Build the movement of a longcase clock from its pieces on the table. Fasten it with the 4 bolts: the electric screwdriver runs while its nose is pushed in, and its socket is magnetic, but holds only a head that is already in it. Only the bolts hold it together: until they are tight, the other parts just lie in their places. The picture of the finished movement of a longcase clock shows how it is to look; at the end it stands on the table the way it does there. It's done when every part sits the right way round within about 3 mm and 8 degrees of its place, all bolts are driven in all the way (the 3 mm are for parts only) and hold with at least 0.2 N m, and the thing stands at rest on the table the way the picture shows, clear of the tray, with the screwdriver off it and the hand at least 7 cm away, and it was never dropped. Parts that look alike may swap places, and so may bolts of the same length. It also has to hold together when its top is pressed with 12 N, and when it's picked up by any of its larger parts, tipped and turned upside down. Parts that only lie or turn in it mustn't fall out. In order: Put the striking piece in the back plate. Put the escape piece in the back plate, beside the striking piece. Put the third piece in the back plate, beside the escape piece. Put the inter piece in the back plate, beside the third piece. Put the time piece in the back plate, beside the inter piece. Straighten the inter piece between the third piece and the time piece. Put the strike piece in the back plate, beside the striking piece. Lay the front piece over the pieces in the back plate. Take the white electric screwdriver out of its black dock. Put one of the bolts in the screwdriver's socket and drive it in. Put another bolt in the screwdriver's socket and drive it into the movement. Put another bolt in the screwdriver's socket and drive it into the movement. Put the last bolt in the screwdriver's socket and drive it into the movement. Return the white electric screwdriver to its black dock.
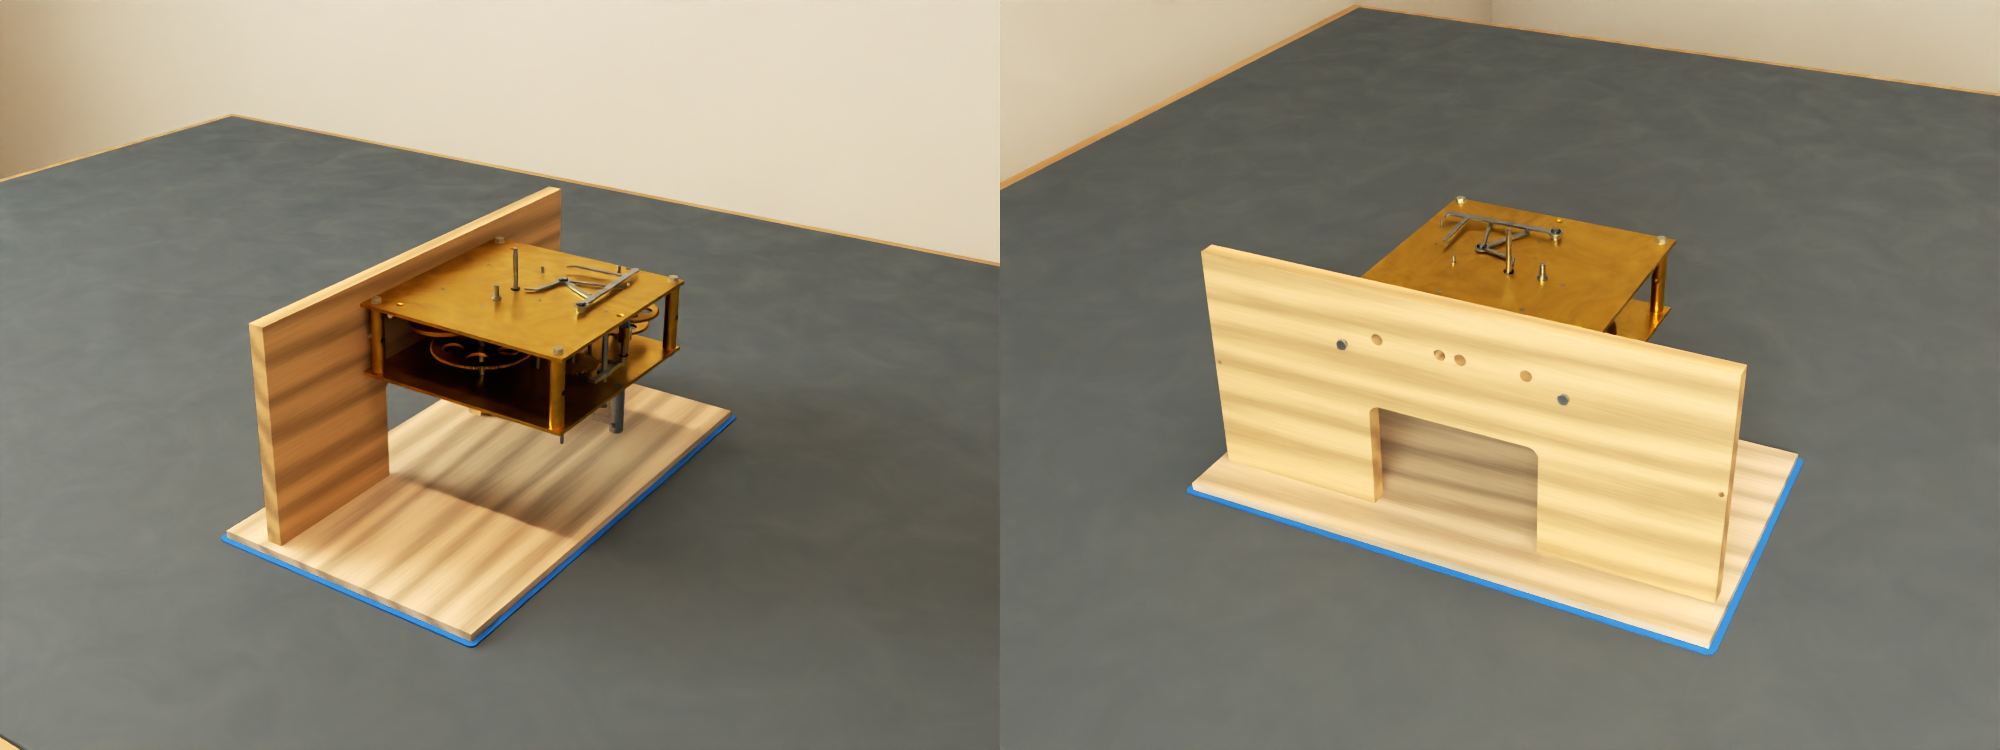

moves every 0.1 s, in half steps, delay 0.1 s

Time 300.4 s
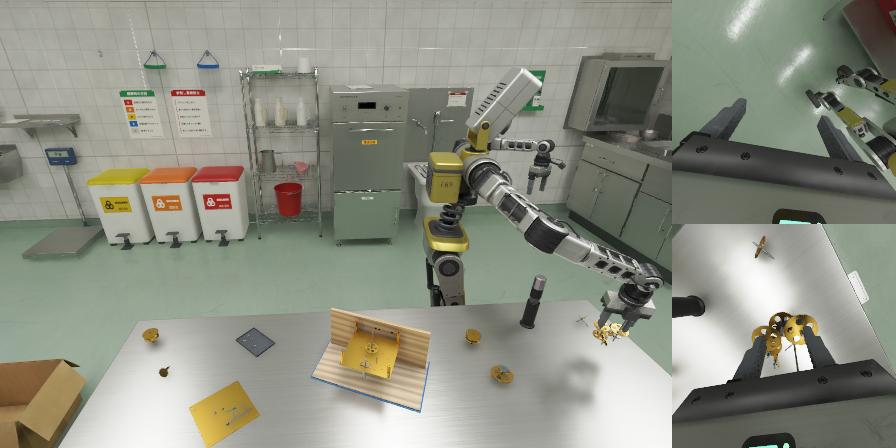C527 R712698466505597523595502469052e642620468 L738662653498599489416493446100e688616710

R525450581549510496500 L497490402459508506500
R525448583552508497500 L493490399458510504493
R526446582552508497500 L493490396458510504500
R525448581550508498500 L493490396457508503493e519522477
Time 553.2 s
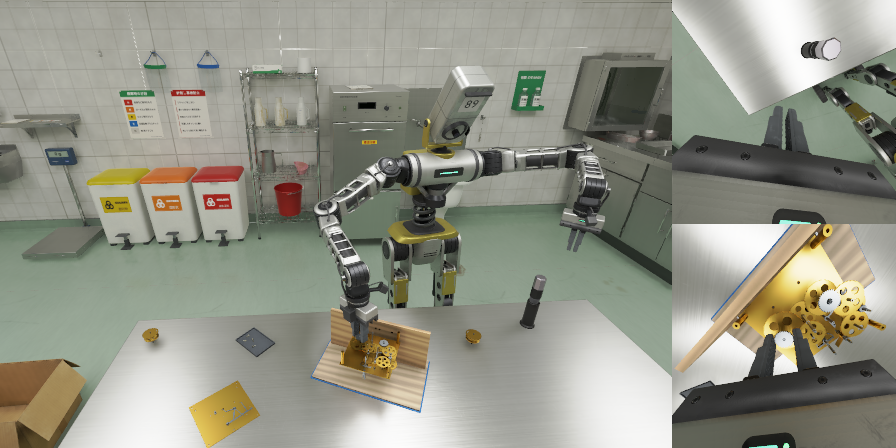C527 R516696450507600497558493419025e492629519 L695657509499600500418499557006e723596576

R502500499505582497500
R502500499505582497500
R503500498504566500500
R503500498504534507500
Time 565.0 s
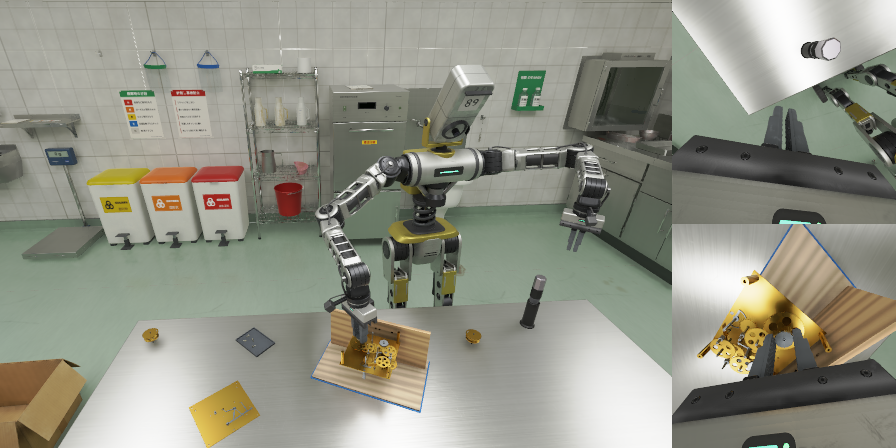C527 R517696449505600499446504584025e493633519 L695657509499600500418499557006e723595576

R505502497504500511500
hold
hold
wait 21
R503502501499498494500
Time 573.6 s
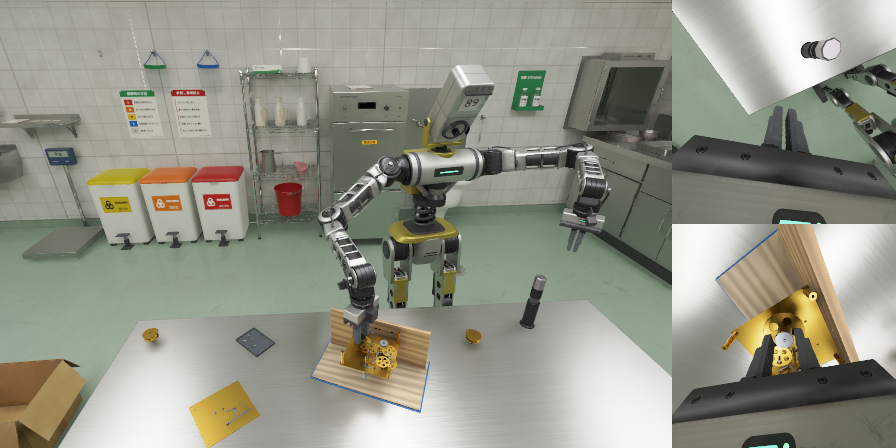C527 R517696449501600501562499579029e496635518 L695657509499600500418499557006e723595576

R502482499
R500476500
R498470501
R497456499
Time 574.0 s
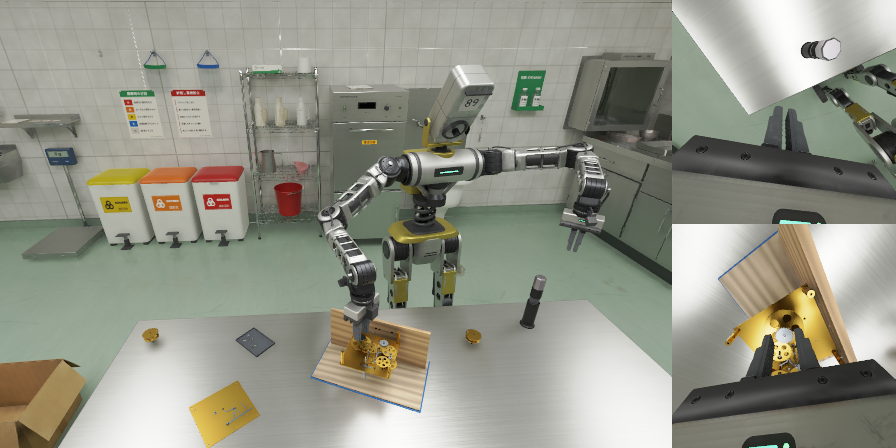C527 R517693449501600501562499579029e495633518 L695657509499600500418499557006e723595576

R498446501
R500452500
R500468500
R500484500
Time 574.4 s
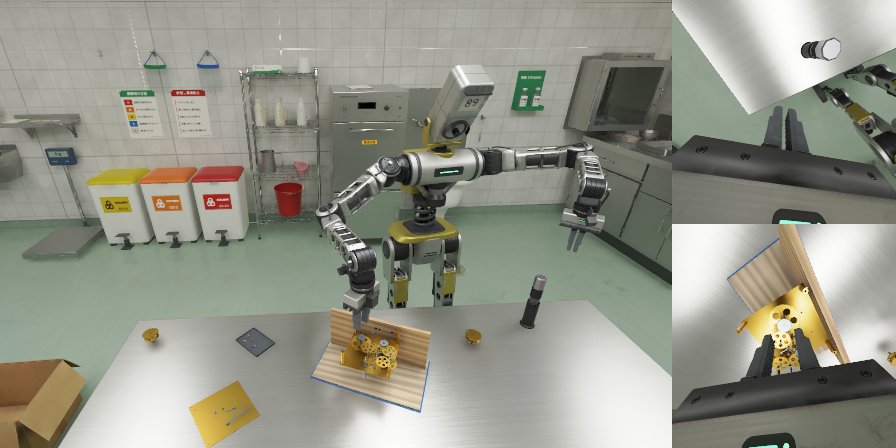C527 R517682449501600500562499579029e494630518 L695657509499600500418499557006e723595576

hold
hold
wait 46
R500498500
R504486502499496498500
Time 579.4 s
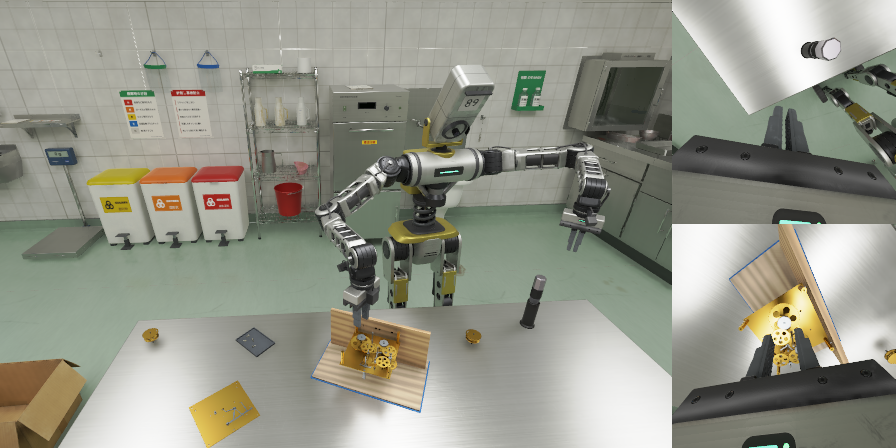C527 R517680449501600501562499579029e494630518 L695657509499600500418499557006e723595576

R511474507497490499503
R536478518495470499500e486488508
R563488530492450498494
R578496537488438500500
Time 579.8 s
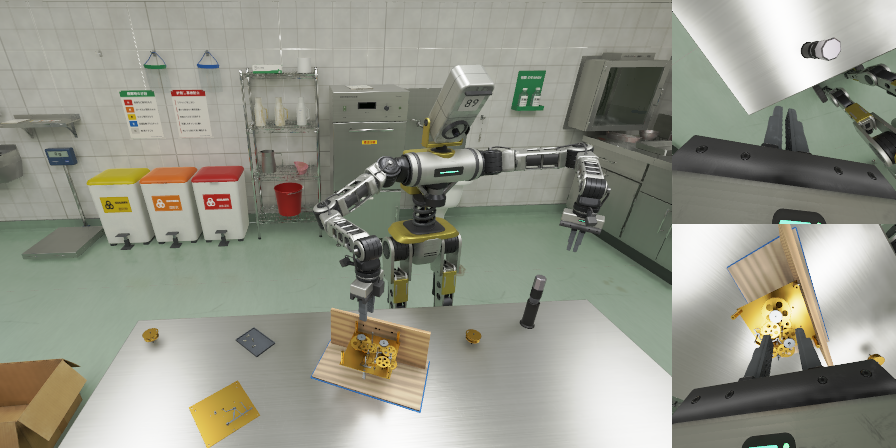C527 R522676452502600497548501588032e492628519 L695657509499600500418499557006e723596576

R585500540488432500496
R587500543487430501500
R588500545487428501500
R587500543486430504500
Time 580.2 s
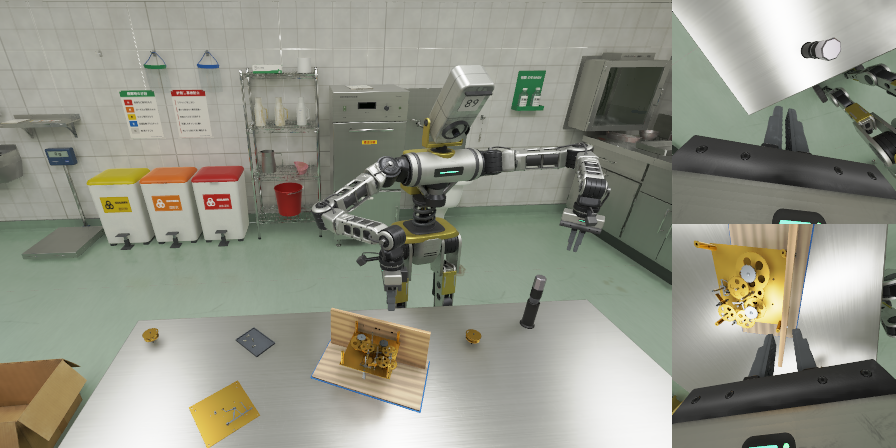C527 R541676462504599488497512599024e490629521 L695657509499600500418499557006e723596576

R586498542485430507496
R586496542485430507500
R583498541485432509500e524508478
R583500541483432510500
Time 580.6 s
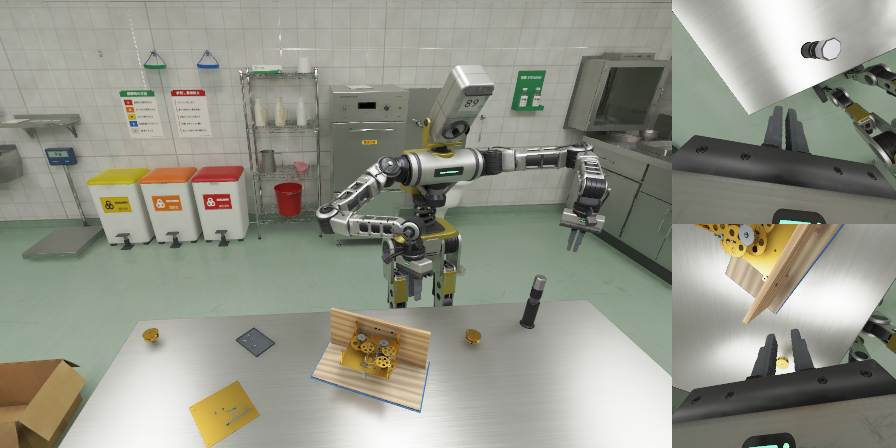C527 R560675471508598480446521581020e494632519 L695657509499600500418499557006e723596576

R585500540484432512497
R583500541483432515507
R583498541482432516500
R583498541482434516500
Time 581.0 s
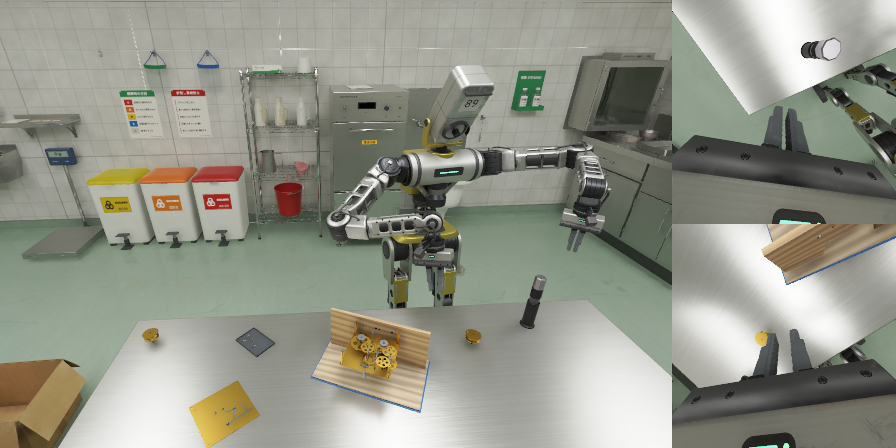C527 R579675480510595472410521539017e503635512 L695657509499600500418499557006e723596576

R581500542481434519496
R580504540482434520500
R577506535482440520500e572500468
R564520520486456515500
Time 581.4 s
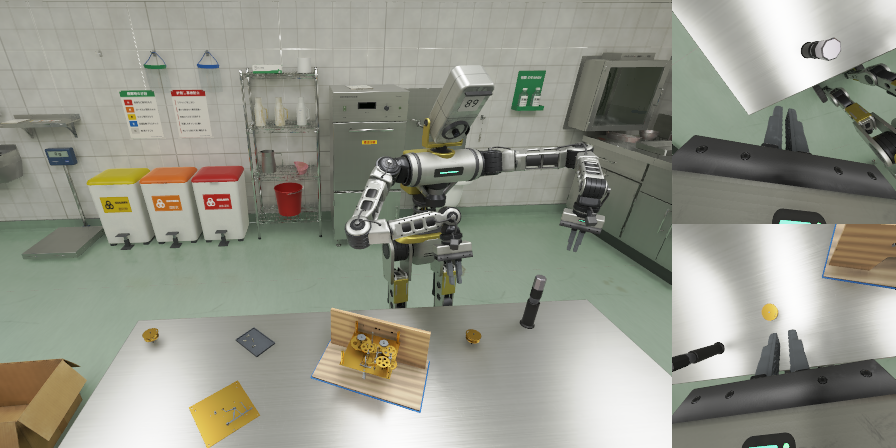C527 R597676489513592464401509487013e517638505 L695657509499600500418499557006e723596576

R544532504492472510500
R525534494496486505500
R510526494498494501500
R502514496
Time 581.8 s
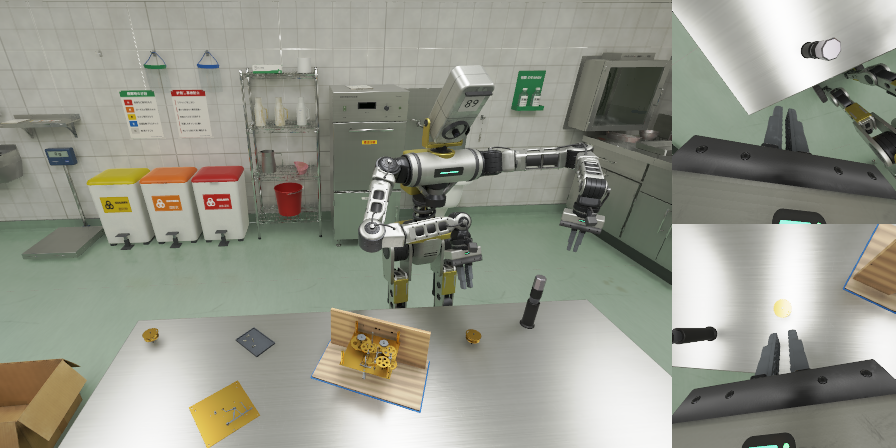C527 R606682490513591461405500468013e527639502 L695657509499600500418499557006e723596576

R501504497
hold
hold
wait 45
R498510497498494497500
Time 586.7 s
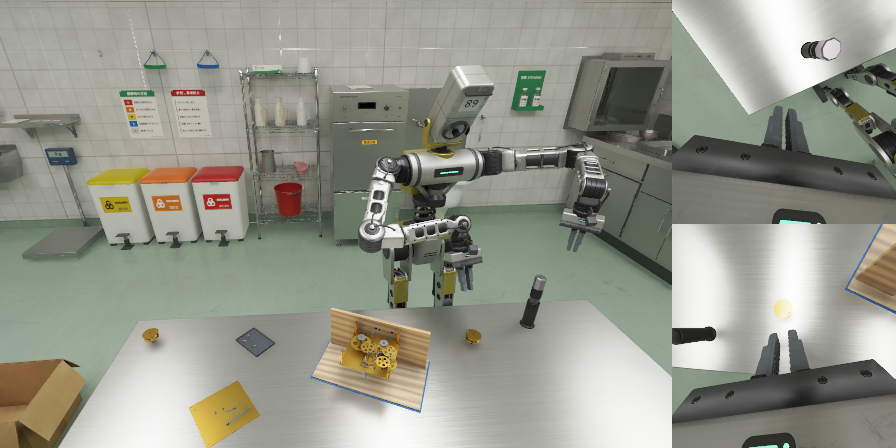C527 R606683490514591461405501468013e527640503 L695657509499600500418499557006e723596576

R495524491493484492500
R491544489487472489500
R489558486480462486500
R490564483477458486500
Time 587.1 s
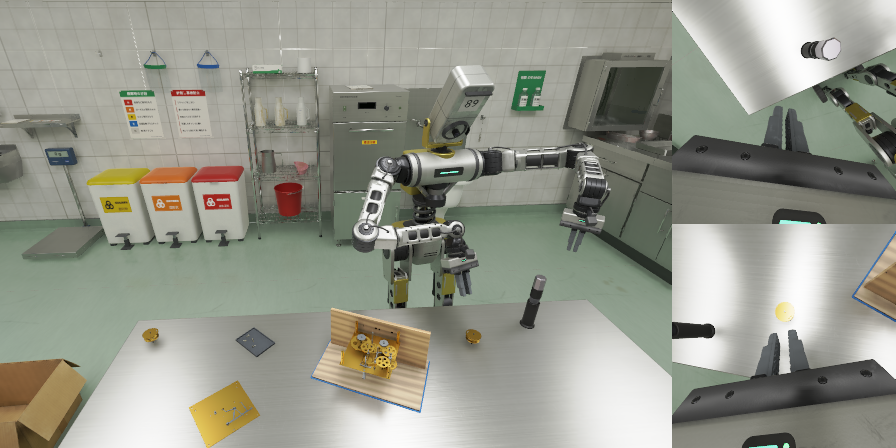C527 R605689488523588458410503457013e520641505 L695657509499600500418499557006e723596576

R492562479477460486500e447504532
R498556478481470488500
R508548479489482493500
R512538481493490497500
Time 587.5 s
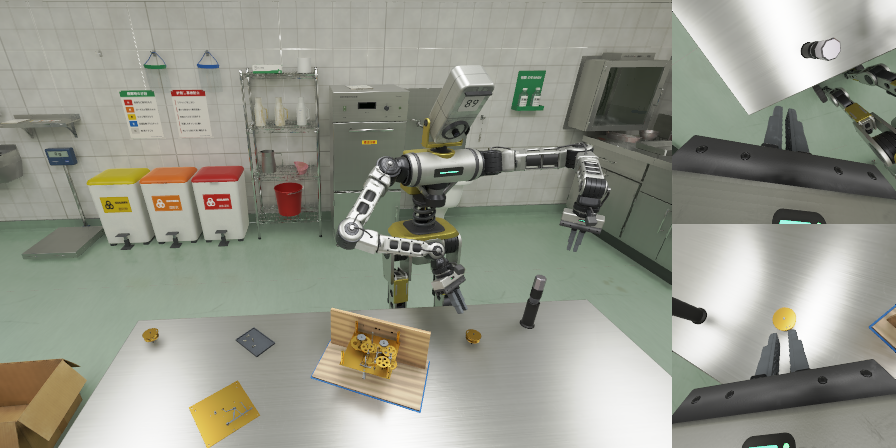C527 R604702484544577454426503433013e509643512 L695657509499600500418499557006e723596576

R512526486496496498500
R509516492
hold
hold
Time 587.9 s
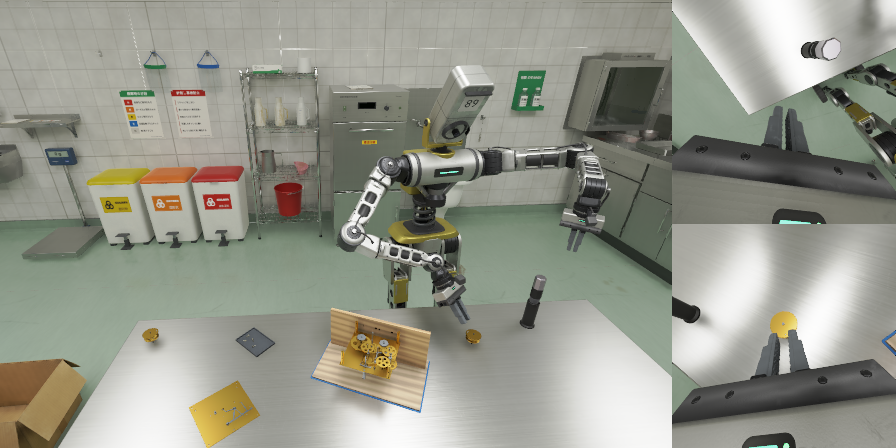C527 R606708480548575454429502430013e511646513 L695657509499600500418499557006e723596576

hold
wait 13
R502502496506500506500
R508504493515500517500
R513506490524500525500
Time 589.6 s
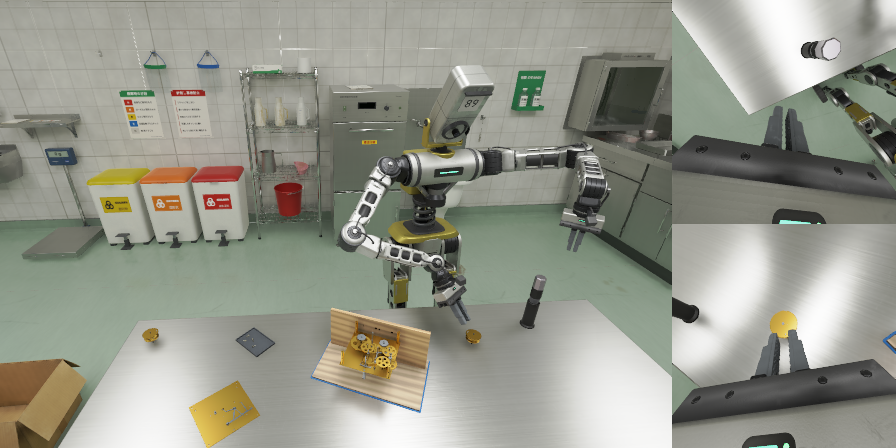C527 R606709480546577455429502430013e512646512 L695657509499600500418499557006e723596576

R513508490530500531500e563466453
R513506490532498534500
R512504488532498534500
R513504490534500533500
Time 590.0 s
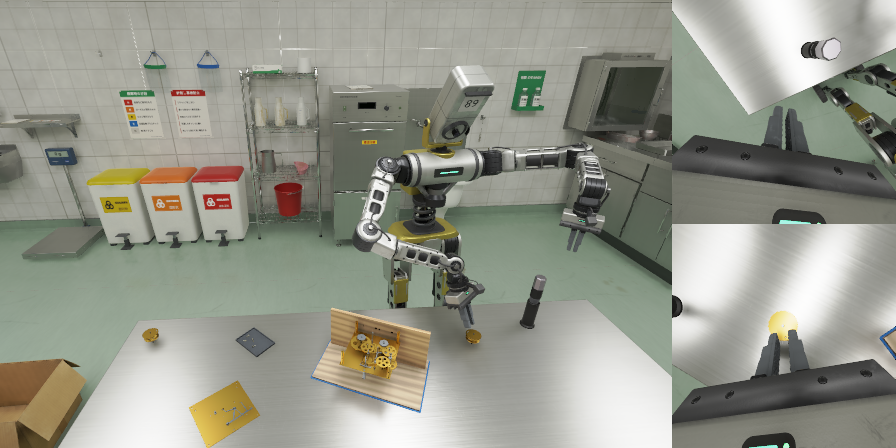C527 R609710478527592473429500430013e525639503 L695657509499600500418499557006e723596576

R513502490535500535500
R512506493529500529500
R510516497518500517500
R502524499508500509500
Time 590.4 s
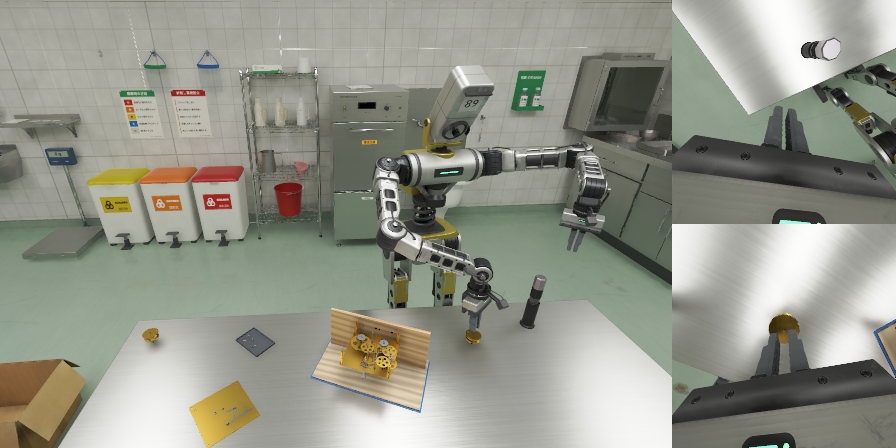C527 R612711475503600497429500429013e544636499 L695657509499600500418499557006e723596576

R499524498
R499518498501500502500
R500514500500500500500
R500510500
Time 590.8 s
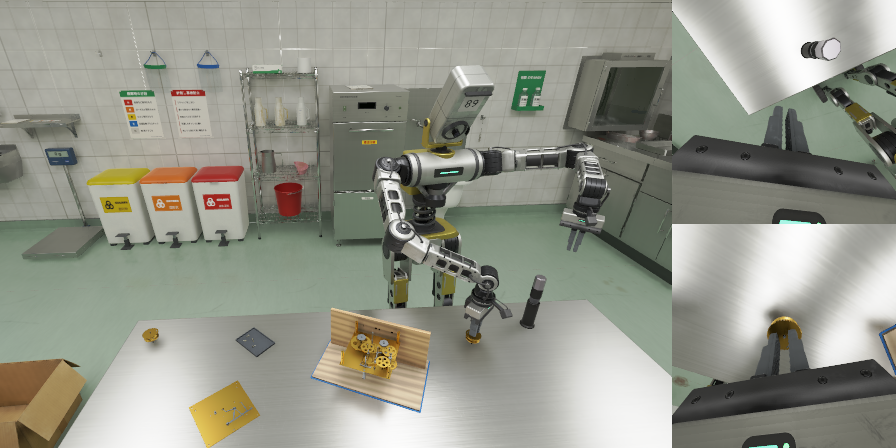C527 R612716475499600501429500429013e549638500 L695657509499600500418499557006e723596576

R500506500
R498504501500500500493
hold
hold
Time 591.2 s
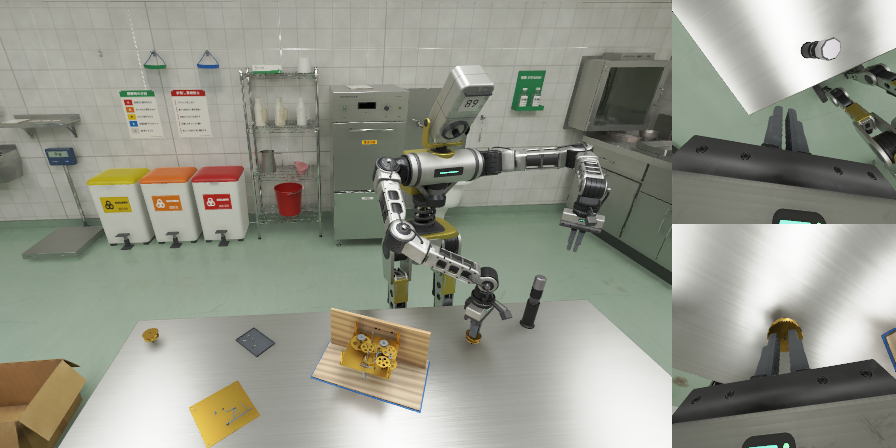C527 R612717475499600501429500429009e549639500 L695657509499600500418499557006e723596576

hold
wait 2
R501504502500500500495
hold
hold
